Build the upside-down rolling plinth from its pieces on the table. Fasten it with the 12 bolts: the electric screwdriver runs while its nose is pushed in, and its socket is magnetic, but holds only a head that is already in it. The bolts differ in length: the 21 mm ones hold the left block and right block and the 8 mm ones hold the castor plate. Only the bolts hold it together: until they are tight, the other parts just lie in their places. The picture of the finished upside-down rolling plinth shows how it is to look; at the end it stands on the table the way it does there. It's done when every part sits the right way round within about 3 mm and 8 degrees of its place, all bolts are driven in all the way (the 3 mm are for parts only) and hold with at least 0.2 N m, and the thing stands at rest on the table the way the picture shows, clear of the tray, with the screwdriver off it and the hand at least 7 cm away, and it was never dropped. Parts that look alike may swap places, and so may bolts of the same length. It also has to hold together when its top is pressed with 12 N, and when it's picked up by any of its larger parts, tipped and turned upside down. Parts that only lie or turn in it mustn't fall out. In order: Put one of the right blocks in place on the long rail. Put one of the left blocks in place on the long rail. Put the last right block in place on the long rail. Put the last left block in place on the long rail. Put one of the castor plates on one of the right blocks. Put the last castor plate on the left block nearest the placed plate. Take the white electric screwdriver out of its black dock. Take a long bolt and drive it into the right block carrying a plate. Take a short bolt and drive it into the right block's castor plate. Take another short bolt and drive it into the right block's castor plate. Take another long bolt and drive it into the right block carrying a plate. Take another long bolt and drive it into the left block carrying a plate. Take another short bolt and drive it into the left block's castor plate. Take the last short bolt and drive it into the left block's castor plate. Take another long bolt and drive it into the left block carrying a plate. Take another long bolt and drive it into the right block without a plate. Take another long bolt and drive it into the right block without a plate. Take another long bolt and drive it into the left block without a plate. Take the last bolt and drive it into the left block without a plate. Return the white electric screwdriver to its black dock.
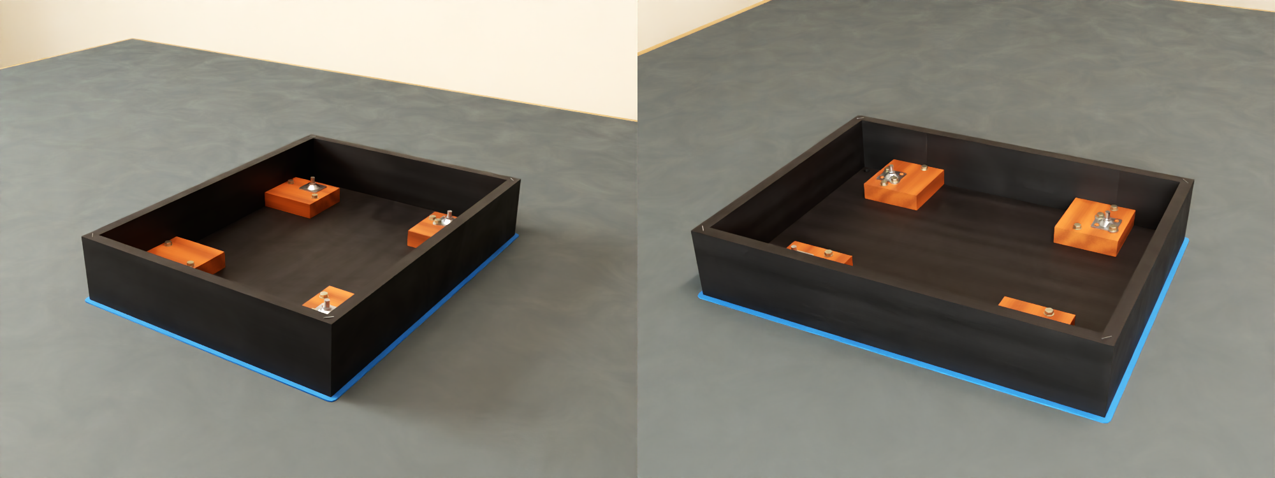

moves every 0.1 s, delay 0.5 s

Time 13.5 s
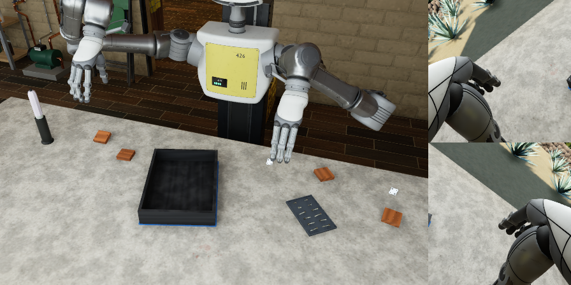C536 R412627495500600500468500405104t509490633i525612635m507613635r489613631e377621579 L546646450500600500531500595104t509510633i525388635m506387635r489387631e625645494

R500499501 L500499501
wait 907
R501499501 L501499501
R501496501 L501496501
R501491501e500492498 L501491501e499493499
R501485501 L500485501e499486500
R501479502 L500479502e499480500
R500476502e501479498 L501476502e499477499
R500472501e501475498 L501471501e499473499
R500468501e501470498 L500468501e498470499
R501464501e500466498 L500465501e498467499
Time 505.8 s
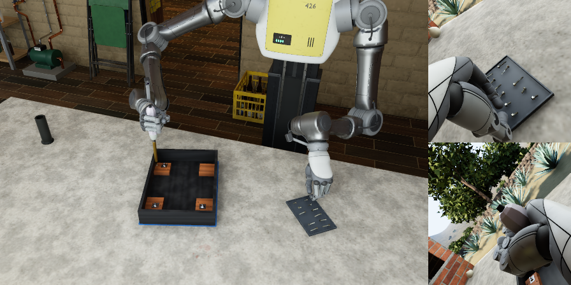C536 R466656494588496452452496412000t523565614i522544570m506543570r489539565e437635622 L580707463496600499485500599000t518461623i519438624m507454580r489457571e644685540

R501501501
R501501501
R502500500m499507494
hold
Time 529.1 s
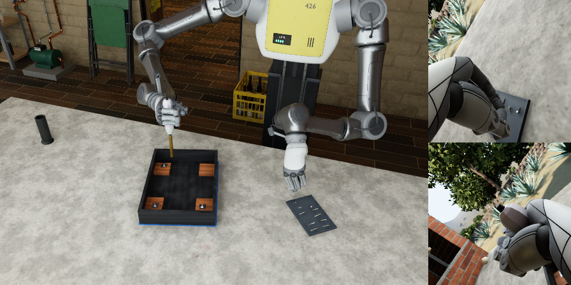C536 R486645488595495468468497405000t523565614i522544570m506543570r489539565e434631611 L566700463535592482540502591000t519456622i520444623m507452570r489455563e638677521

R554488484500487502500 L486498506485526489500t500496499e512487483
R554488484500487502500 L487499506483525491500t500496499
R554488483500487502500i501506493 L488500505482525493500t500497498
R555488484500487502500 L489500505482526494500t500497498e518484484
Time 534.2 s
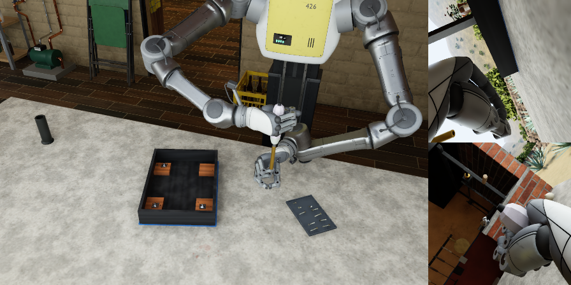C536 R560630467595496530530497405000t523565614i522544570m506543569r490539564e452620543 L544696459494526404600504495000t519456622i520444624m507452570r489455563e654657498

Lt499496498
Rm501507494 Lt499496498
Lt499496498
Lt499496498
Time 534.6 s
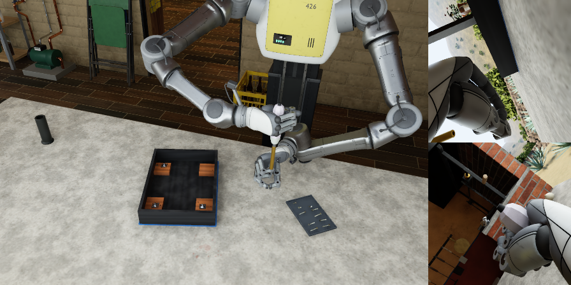C536 R560630467595496530530497405000t523565614i522544570m506543569r489539564e452620543 L544696459494526404600504495000t519456622i520445623m507452570r489455563e654657498

Lt499496498
Lt499496498
Lt499496498
Rm500507494 Lt499496498
Lt499495498
Ri501506493m499507495 Lt499495498
Lt499495498
Lt499495498
Lt499495498
Lt499496498
Rm500507494 Lt499496498
Lt499495498
Lt499495498
Lt499495498
Lt499495498
Lt499495498
Lt499495498
Lt499495498
Lt499495498
Lt499495498
Lt499495498
Lt499495498
Lt499495498
Lt499495498
Lt499495498
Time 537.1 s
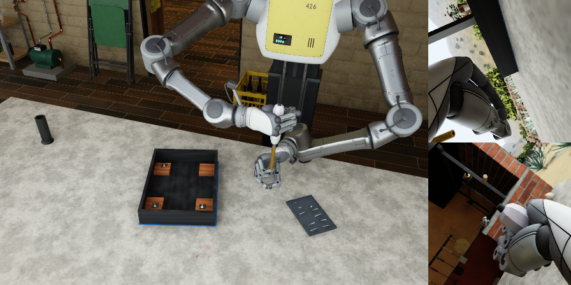C536 R560630467595496530530497405000t523565614i522544570m506543570r489539564e452620543 L544696459494526404600504495000t519456622i520445623m507452570r489455563e654657498

Lt499495498
Lt499495498
Rm501507494 Lt499495498
Lt499495498
Lt499495498
Lt499495498
Lt499495498
Lt499495498
Rm500507495 Lt499495498
Ri500506493 Lt499495498
Rm499507495 Lt499495498
Lt499495498
Lt499495498i500504499
Rm500507494 Lt499495498
Lt499495498
Lt500495498i501503498
Lt500495497
Lt500495497
Lt499495498
Lt499495498
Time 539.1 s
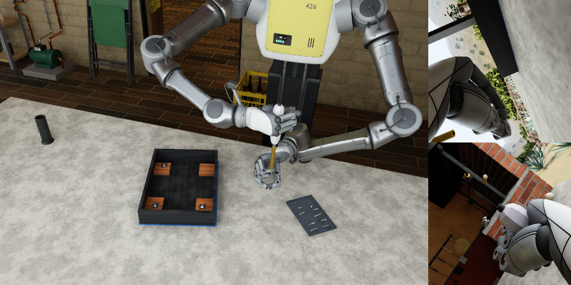C536 R560630467595496530530497405000t523565614i522544570m506543570r489539564e452620543 L544696459494526404600504495000t519456622i520445623m507452570r489455563e654657498

Lt499495498
Lt499495498
Lt499495498
Ri501506492 Lt499495498
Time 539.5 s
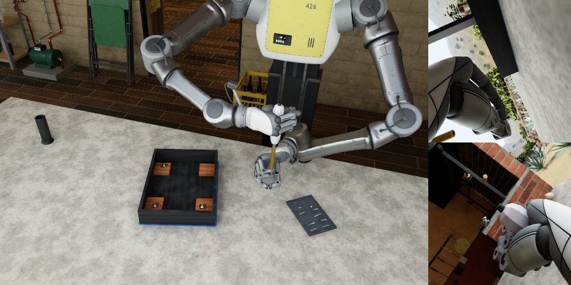C536 R560630467595496530530497405000t523565614i522544570m506543569r489539564e452620543 L544696459494526404600504495000t519456622i520445623m507452570r489455563e654657498

Lt499495498
Lt499495498
Lt499495498
Lt499495498
Ri501506493 Lt499495498
Lt499495498i500503499
Lt500495498
Lt499495498
Lt500495498
Lt500495498
Lt500495498
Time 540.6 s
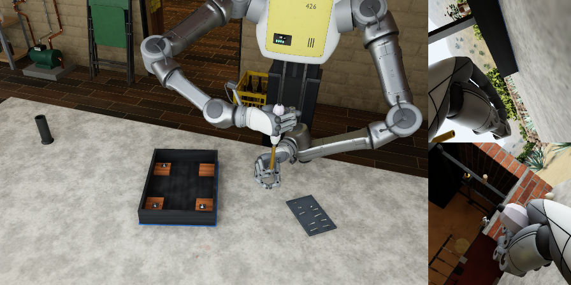C536 R560630467595496530530497405000t523565614i522544570m506543569r489539564e452620543 L544696459494526404600504495000t519456622i520444623m507452570r489455563e654657498

Lt500495498
Lt500495498
Lt500495497
Lt500495497
Lt500495497
Rm501507494 Lt500495498
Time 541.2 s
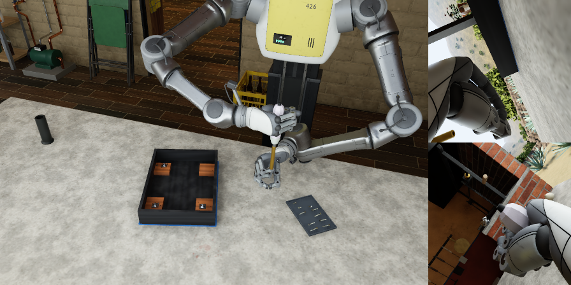C536 R560630467595496530530497405000t523565614i522544570m506543569r489539564e452620543 L544696459494526404600504495000t519456622i520444623m507452570r489455563e654657498

Lt500495498
Lt500495498
Lt500495498
Lt500495498
Lt500495498
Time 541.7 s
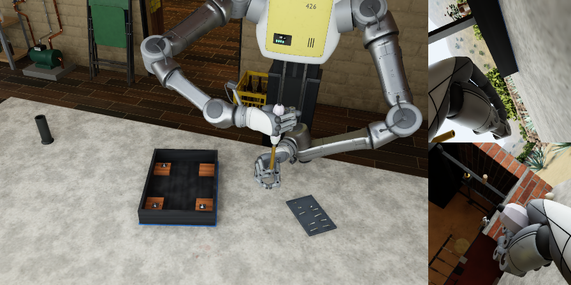C536 R560630467595496530530497405000t523565614i522544570m506543569r489539564e452620543 L544696459494526404600504495000t519456622i520444623m507452570r489455563e654657498

Rm499507495 Lt500495498
Lt500495498
Lt500495498
Lt500495497
Lt500495497
Lt500495497
Rm500507494 Lt500495498
Lt500495498
Ri500506493 Lt500495498
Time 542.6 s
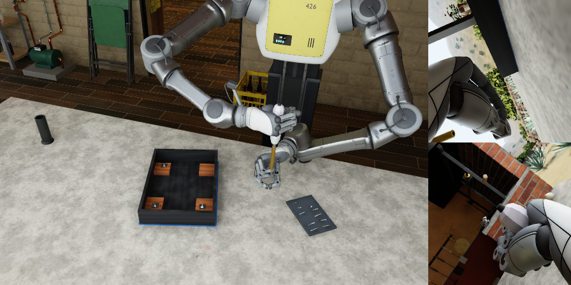C536 R560630467595496530530497405000t523565614i522544570m506543570r489539564e452620543 L544696459494526404600504495000t519456622i520444623m507452570r489455563e654657498

Lt500495498
Lt500495498
Lt500495498
Lt500495498
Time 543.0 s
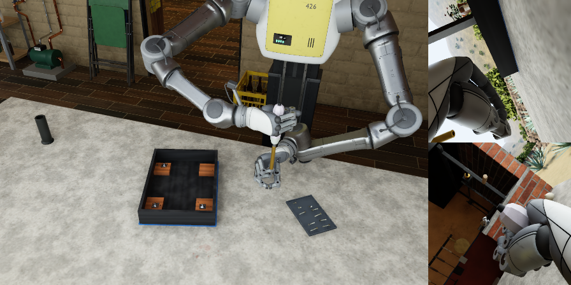C536 R560630467595496530530497405000t523565614i522544570m506543569r489539564e452620543 L544696459494526404600504495000t519456622i520444623m507452570r489455563e654657498

Lt500495498
Lt500495497
Lt500495497
Lt500495498
Lt500495498
Lt500495498
Lt500495498
Lt500495498
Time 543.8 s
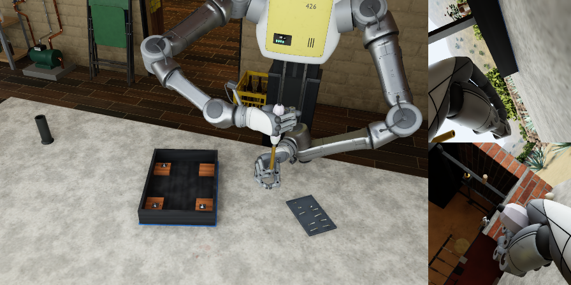C536 R560630467595496530530497405000t523565614i522544570m506543569r489539564e452620543 L544696459494526404600504495000t519456622i520444623m507452570r489455563e654657498

Lt500495498
Lt500495497
Lt500495497
Ri501506493m501507494 Lt500495498
Lt500495498
Lt500495498
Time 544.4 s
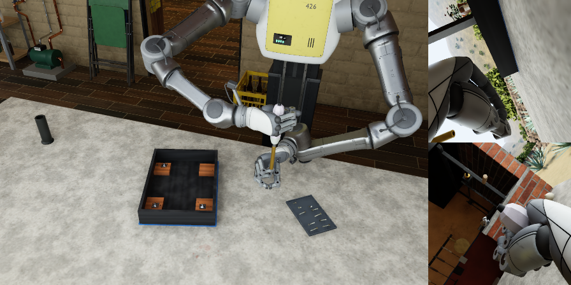C536 R560630467595496530530497405000t523565614i522544570m506543569r489539564e452620543 L544696459494526404600504495000t519456622i520444623m507452570r489455563e654657498

Lt500495498
Lt500495498
Rm500507495 Lt500495498
Lt500495497
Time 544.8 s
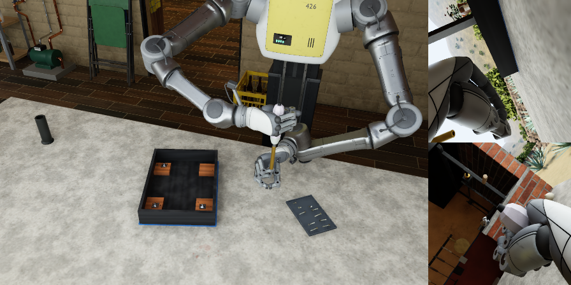C536 R560630467595496530530497405000t523565614i522544570m506543569r489539564e452620543 L544696459494526404600504495000t519456622i520444623m507452570r489455563e654657498

Lt500495497
Rr500507493 Lt500495498
Rm499507494 Lt500495498
Lt500495498
Lt500495498
Lt500495498
Lt500495498
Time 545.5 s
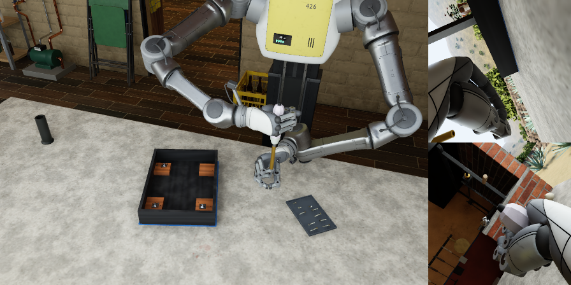C536 R560630467595496530530497405000t523565614i522544570m506543570r489539564e452620543 L544696459494526404600504495000t519456622i520444623m507452570r489455563e654657498

Lt500495498
Lt500495497
Rr499507493 Lt500495497
Lt500495498
Lt500495498
Lt500495498
Lt500495498
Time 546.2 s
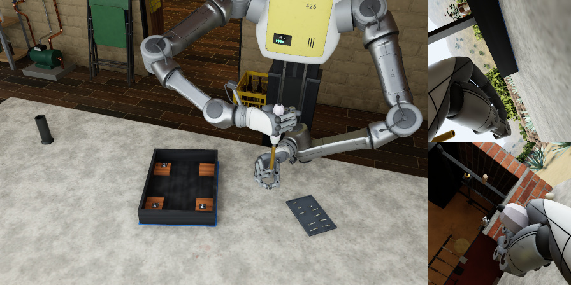C536 R560630467595496530530497405000t523565614i522544570m506543569r490539564e452620543 L544696459494526404600504495000t519456622i520444623m507452570r489455563e654657498

Rm501507495 Lt500495498
Lt500495498
Lt500495498
Lt500495497
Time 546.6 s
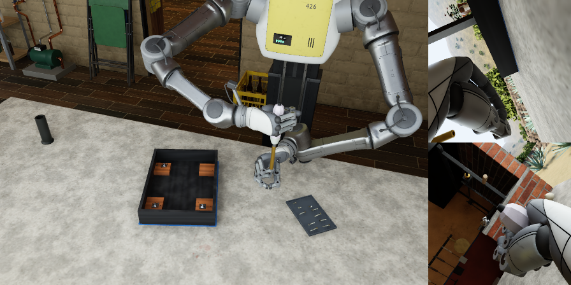C536 R560630467595496530530497405000t523565614i522544570m506543569r489539564e452620543 L544696459494526404600504495000t519456622i520444623m507452570r489455563e654657498

Lt500495497
Lt500495498
Lt500495498
Rm499507494 Lt500495498
Lt500495498
Lt500495498
Lt500495498
Lt500495498
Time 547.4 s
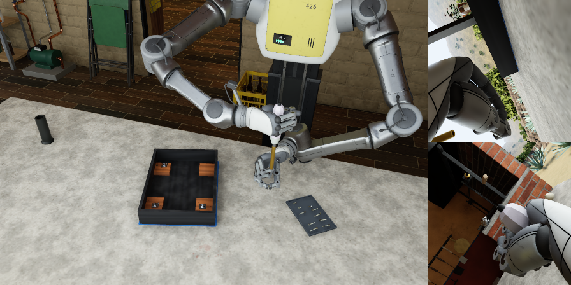C536 R560630467595496530530497405000t523565614i522544570m506543570r489539564e452620543 L544696459494526404600504495000t519456622i520444623m507452570r489455563e654657498

Lt500495498
Ri501507494 Lt500495498
Lt500495497
Lt500495497
Lt500495498
Lt500495498
Ri501506493m501507494 Lt500495498
Lt500495498
Lt500495498
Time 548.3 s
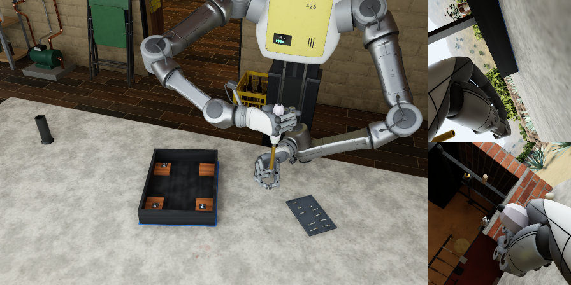C536 R560630467595496530530497405000t523565614i522544570m506543570r489539565e452620543 L544696459494526404600504495000t519456622i520444623m507452570r489455563e654657498

Lt500495498
Lt500495498
Lt500495498
Ri500506493 Lt500495497
Rm499507494 Lt500495497
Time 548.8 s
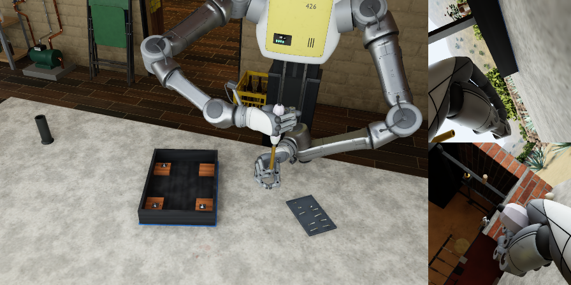C536 R560630467595496530530497405000t523565614i522544570m506543569r489539564e452620543 L544696459494526404600504495000t519456623i520444624m507452570r489455563e654657498

Lt500495498
Lt500495498
Lt500495498
Lt500495498
Lt500495498
Lt500495498
Lt500495498
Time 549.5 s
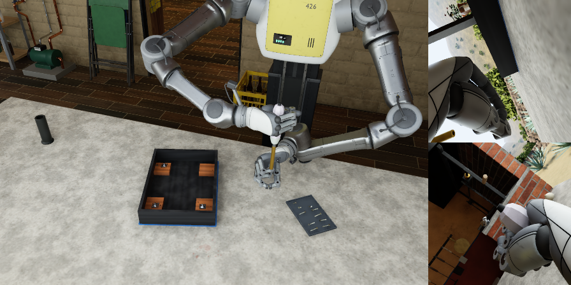C536 R560630467595496530530497405000t523565614i522544570m506543569r489539564e452620543 L544696459494526404600504495000t519456622i520444623m507452570r489455563e654657498

Lt500495498
Lt500495497
Lt500495497
Rm501507494 Lt500495497
Lt500495498
Lt500495498
Ri501506492 Lt500495498
Lt500495498
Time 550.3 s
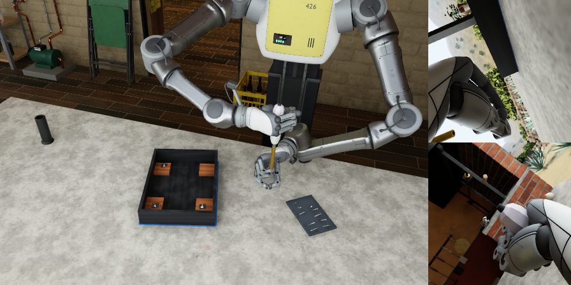C536 R560630467595496530530497405000t523565614i522544570m506543569r489539564e452620543 L544696459494526404600504495000t519456622i520444623m507452570r489455563e654657498

Lt500495498
Lt500495498
Rm499507495 Lt500495498
Lt500495498
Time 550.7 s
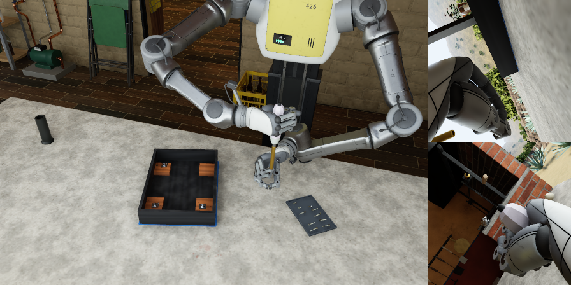C536 R560630467595496530530497405000t523565614i522544570m506543569r489539564e452620543 L544696459494526404600504495000t519456623i520444623m507452570r489455563e654657498

Lt500495498
Lt500495498
Lt500495497
Lt500495497
Lt500495498
Lt500495498
Lt500495498
Lt500495498
Rm501507494 Lt500495498
Lt500495498
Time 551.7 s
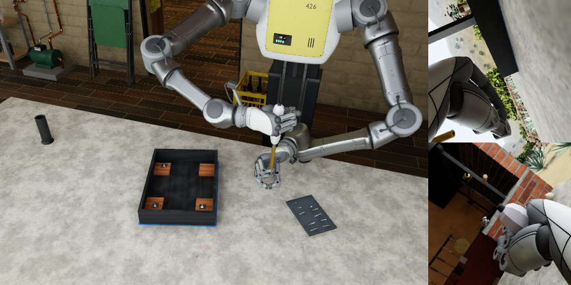C536 R560630467595496530530497405000t523565614i522544570m506543570r489539564e452620543 L544696459494526404600504495000t519456622i520444623m507452570r489455563e654657498

Lt500495498
Lt500495498
Lt500495497
Lt500495497
Lt500495497
Rm499507494 Lt500495498
Lt500495498
Lt500495498
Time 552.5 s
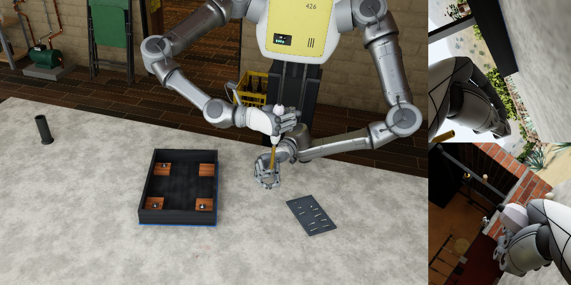C536 R560630467595496530530497405000t523565614i522544570m506543569r489539564e452620543 L544696459494526404600504495000t519456623i520444624m507452570r489455563e654657498

Lt500495498
Lt500495498
Lt500495498
Lt500495498
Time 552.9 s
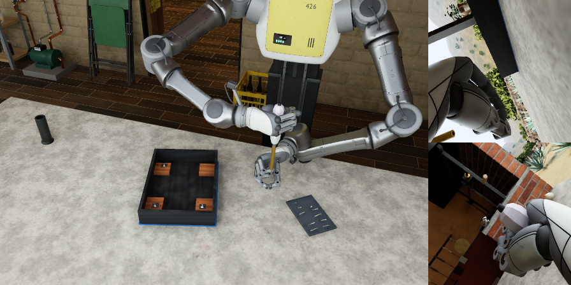C536 R560630467595496530530497405000t523565614i522544570m506543569r489539564e452620543 L544696459494526404600504495000t519456622i520444623m507452570r489455563e654657498

Lt500495498
Lt500495498
Lt500495498
Lt500495497
Lt500495497
Ri500506493m501507495 Lt500495498
Lt500495498
Lt500495498
Lt500495498
Ri501506493 Lt500495498
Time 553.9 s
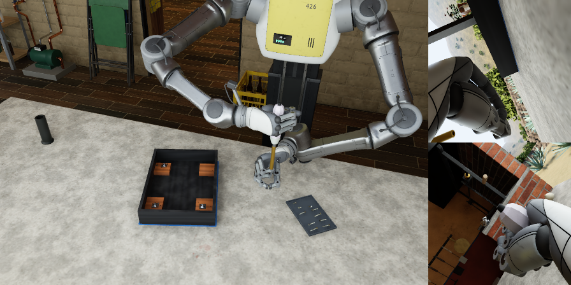C536 R560630467595496530530497405000t523565614i522544570m506543569r489539564e452620543 L544696459494526404600504495000t519456622i520444623m507452570r489455563e654657498

Rm500507494 Lt500495498
Lt500495498
L501494501500502500500t500495498
L501487501500505499500t500495497
Rm499507494 L502478501501507499500t500495497
L503472501502510499500t500495497e515473482
L503472500502510498500t500495498
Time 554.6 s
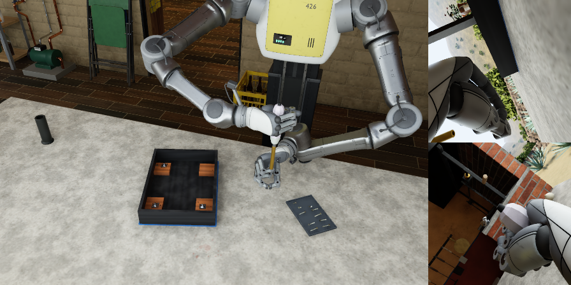C536 R560630467595496530530497405000t523565614i522544570m506543569r489539564e452620543 L544696459494526404600504495000t519456623i520444624m507452570r489455563e654657498

L502476500501509498500t500495498
L501484501501506499500t500495498
Lt500495498
Lt500495498
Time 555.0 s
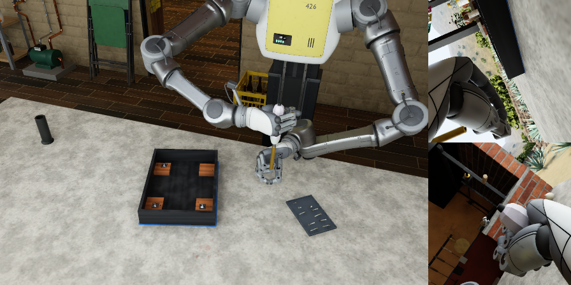C536 R560630467595496530530497405000t523565614i522544570m506543569r489539564e452620543 L544688459485528405599503485000t519456622i520444623m507452570r489455563e659650493

Lt500495498
Lt500495498
Lt500495498
Rm501507495 Lt500495498
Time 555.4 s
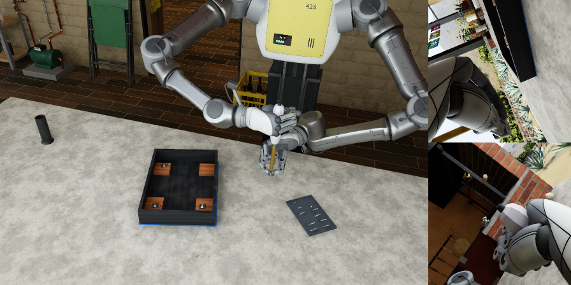C536 R560630467595496530530497405000t523565614i522544570m505543569r489539564e452620543 L544681459477529407597501476000t519456622i520444623m507452570r489455563e662643490

Lt500495498
Lt500495498
Lt500495497
Rm500507494 Lt500496497
Lt500495498
Lt500495498
Lt500495498
Lt500495498
Rm499507494 Lt500495498
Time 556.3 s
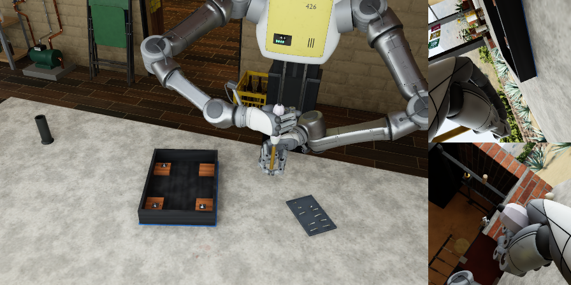C536 R560630467595496530530497405000t523565614i522544570m506543570r489539564e452620543 L544681459477529407597501476000t519456622i520444623m507452570r489455563e662643490

Lt500495498
Lt500495498
Lt500495498
Lt500495498
Lt500495498
Lt500495497
Lt500495497
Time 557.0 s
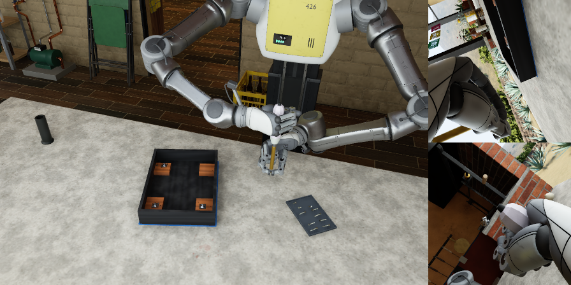C536 R560630467595496530530497405000t523565614i522544570m505543569r489539564e452620543 L544681459477529407597501476000t519455623i520444624m507452570r489455563e662643490

Lt500495498
Rm500507494 Lt500495498
Lt500495498
Lt500495498
Lt500495498
Rm501507495 Lt500495498
Lt500495498
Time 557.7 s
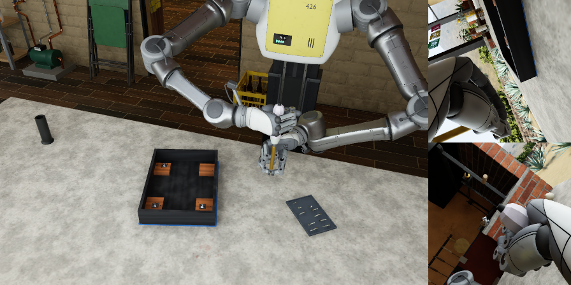C536 R560630467595496530530497405000t523565614i522544570m505543569r489539564e452620543 L544681459477529407597501476000t519456622i520444623m507452570r489455563e662643490

Lt500495498
Lt500495497
Lt500496497
Lt500495497
Lt500495498
Rm499507494 Lt500495498
Lt500495498
Lt500495498
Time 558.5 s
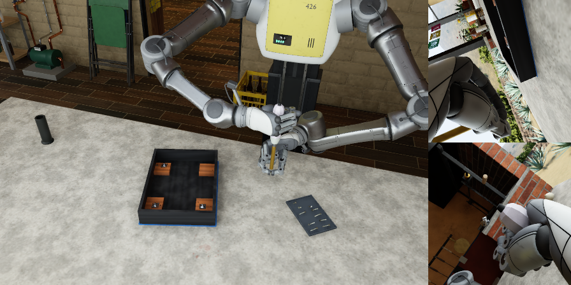C536 R560630467595496530530497405000t523565614i522544570m506543570r489539564e452620543 L544681459477529407597501476000t519456622i520444623m507452570r489455563e662643490

Lt500495498
Lt500495498
Lt500495498
Lt500495498
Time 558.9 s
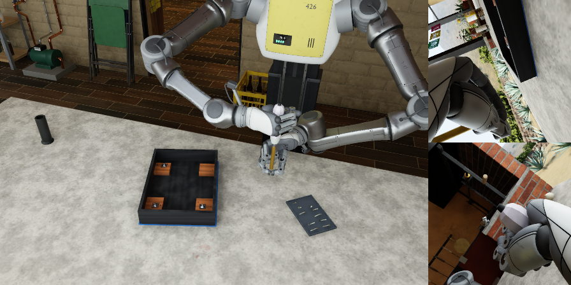C536 R560630467595496530530497405000t523565614i522544570m506543569r489539564e452620543 L544681459477529407597501476000t519456622i520444623m507452570r489455563e662643490

Lt500495498
Lt500495498
Lt500495498
Lt500495498
Lt500495498
Lt500495498
Rm501507494 Lt500495498
Lt500495498
Lt500495498
Lt500495497
Rm500507494 Lt500496497
Lt500496498
Lt500495498
Lt500495498
Lt500495498
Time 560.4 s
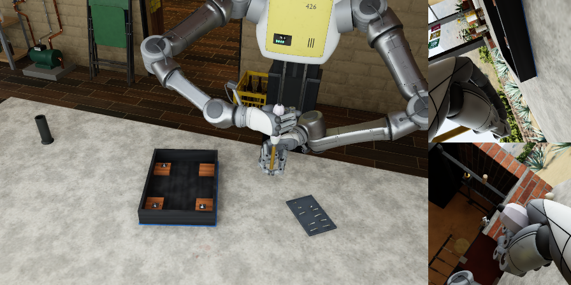C536 R560630467595496530530497405000t523565614i522544570m506543569r489539564e452620543 L544681459477529407597501476000t519455623i520444624m507452570r489455563e662643490

Rm499507494 Lt500495498
Lt500495498
Lt500495498
Lt500495498
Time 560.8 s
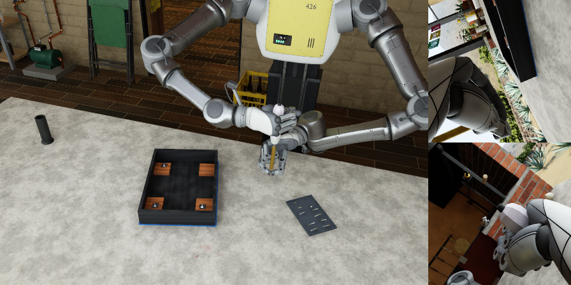C536 R560630467595496530530497405000t523565614i522544570m506543569r489539564e452620543 L544681459477529407597501476000t519456622i520444623m507452570r489455563e662643490

Lt500495498
L500498501t500495498
L500496501499500503500t500495498
L501495501498500505500t500495498
L501494501499500504500t500495498
L500492500t500495498
Rm500507495 L500493501t500495498
L500494501t500495497
Lt500496497
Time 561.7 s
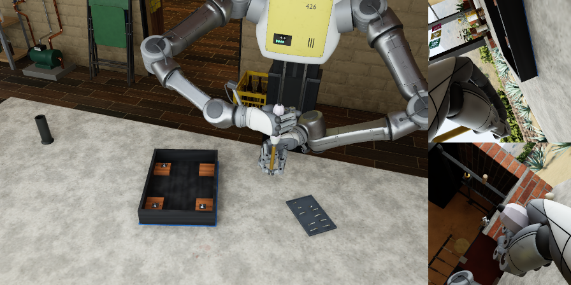C536 R560630467595496530530497405000t523565614i522544570m506543569r489539564e452620543 L544680459476528407597504476000t519456623i520444624m507452570r489455563e663644491

Lt500495497
Lt500495498
Rm501507494 L500499502t500495498
L500502502t500495498
